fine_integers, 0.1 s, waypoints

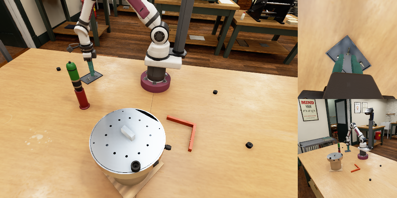R 6 -369 30, 0 0 -100, 95 31 0, 19. Camera 715 33 552, -72 -6 -69, -13 99 5
631,-36914,2959,18454,25414,18,1866

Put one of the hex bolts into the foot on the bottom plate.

589,-36879,2948,19265,24811,6,1866
